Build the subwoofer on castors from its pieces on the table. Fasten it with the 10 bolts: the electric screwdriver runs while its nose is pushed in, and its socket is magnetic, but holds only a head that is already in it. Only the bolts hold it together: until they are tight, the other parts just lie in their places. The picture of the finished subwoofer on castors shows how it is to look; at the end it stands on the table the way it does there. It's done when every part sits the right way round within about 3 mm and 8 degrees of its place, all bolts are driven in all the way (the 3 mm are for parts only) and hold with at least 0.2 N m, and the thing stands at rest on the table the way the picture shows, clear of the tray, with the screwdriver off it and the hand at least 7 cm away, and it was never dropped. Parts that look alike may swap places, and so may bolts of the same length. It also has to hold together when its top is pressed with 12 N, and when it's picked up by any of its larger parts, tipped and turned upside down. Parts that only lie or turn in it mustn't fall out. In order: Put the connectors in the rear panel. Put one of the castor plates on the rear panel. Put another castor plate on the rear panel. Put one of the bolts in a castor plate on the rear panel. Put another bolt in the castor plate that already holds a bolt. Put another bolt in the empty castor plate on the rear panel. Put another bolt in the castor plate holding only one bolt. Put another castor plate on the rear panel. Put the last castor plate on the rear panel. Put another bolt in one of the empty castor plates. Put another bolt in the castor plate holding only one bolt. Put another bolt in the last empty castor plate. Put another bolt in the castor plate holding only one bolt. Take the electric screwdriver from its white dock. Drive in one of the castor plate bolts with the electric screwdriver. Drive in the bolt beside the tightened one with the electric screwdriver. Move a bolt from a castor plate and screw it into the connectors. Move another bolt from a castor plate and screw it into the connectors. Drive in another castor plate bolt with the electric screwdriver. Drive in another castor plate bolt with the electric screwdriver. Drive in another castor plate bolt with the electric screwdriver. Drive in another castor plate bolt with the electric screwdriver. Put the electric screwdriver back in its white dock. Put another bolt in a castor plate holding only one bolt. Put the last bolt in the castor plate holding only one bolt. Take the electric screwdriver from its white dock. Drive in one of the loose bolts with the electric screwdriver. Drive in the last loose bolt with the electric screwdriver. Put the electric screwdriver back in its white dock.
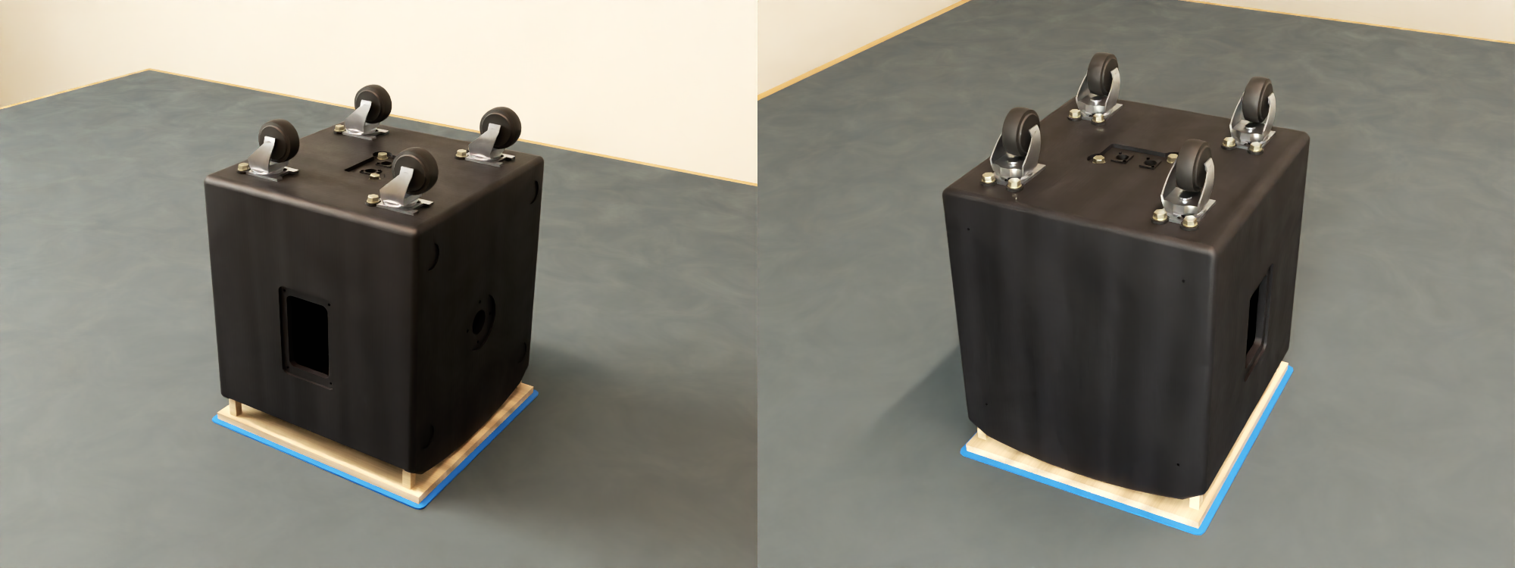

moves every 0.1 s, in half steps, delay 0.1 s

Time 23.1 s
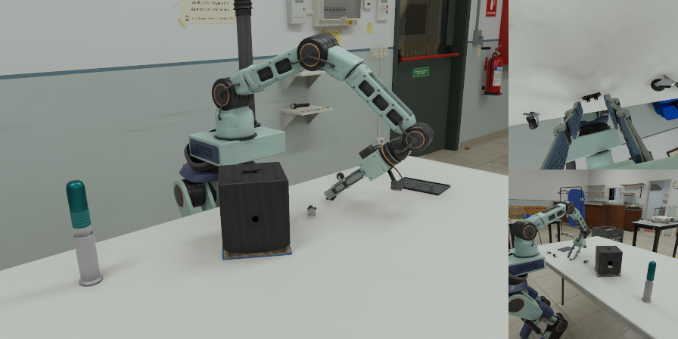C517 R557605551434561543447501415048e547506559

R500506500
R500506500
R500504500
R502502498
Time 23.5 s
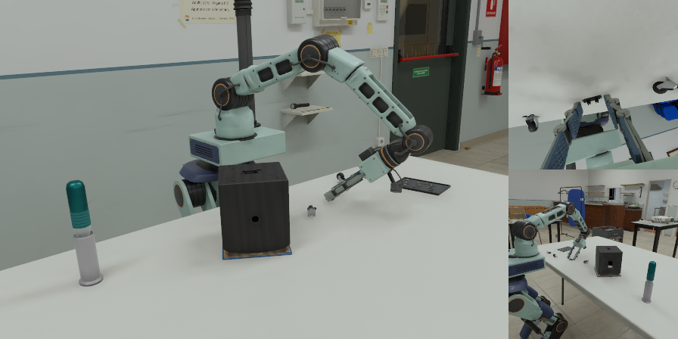C517 R557606551433561543447501415048e548507559

R500502498
R500504500
R500500500
hold
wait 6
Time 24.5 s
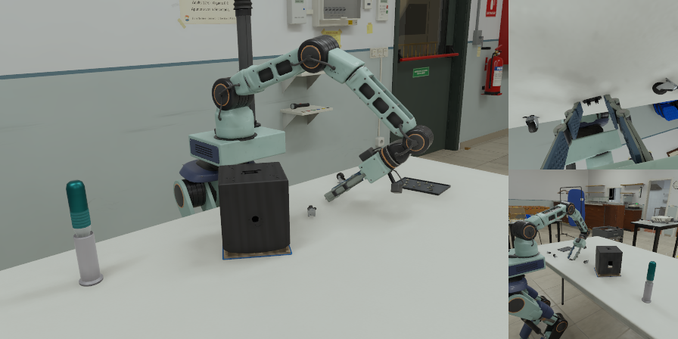C517 R557606551434561543447501415048e548507559

R500500500500500500488
hold
hold
hold
hold
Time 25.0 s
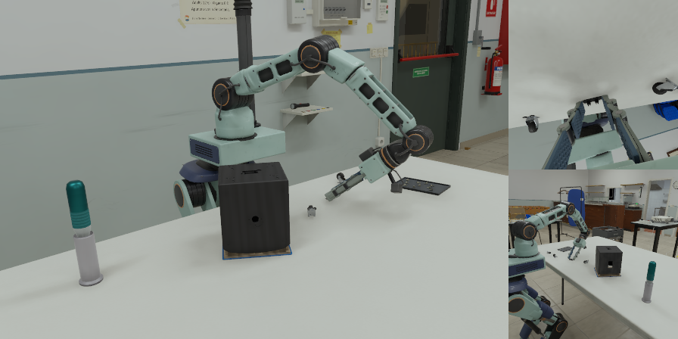C517 R557606551434561543447501415039e548507559

R500500500500500500495
hold
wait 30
R500498502
R498484502
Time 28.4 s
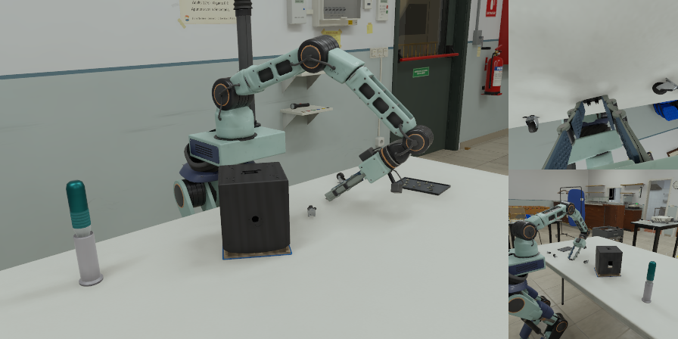C517 R557606551434561543447501415039e548507559

R498468504500498498500
R492454508499494488500
R489450511501490478500
R485448513502486470500
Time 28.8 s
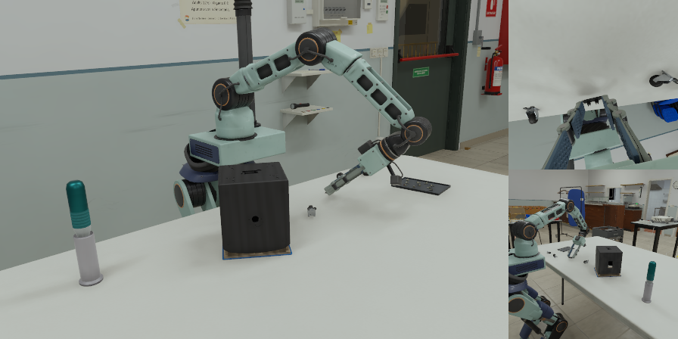C517 R557601552435564541449503414039e545500561

R485454513502484466500
R485458513500484466500
R485460511502484468500
R483462511502484468500
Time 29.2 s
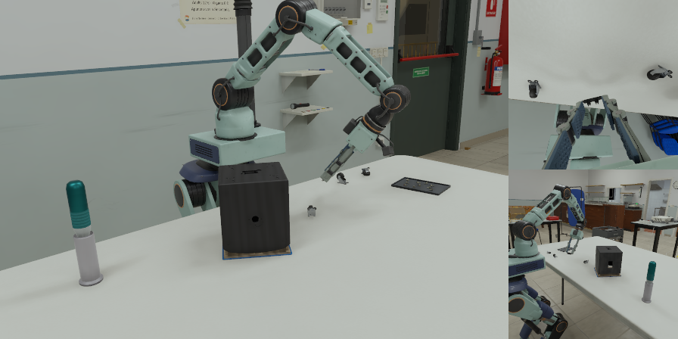C517 R553589555450580534463516408039e528475568

R483466511502484468500
R481466511502484466500
R483468511502484466500
R485468511500484468500
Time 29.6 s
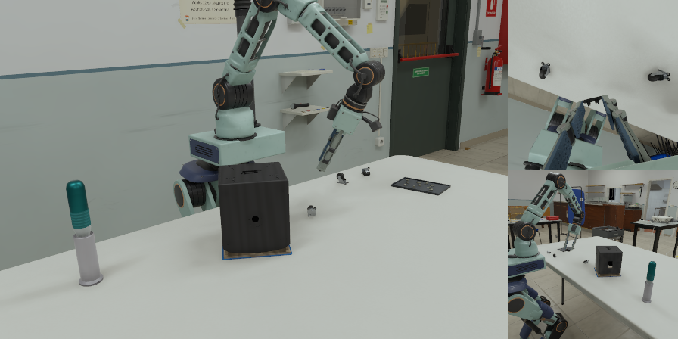C517 R550583557465589530478524405039e516464574

R485470511500484468500
R483470511502484468500
R484472509502484466500
R490488501502484466500
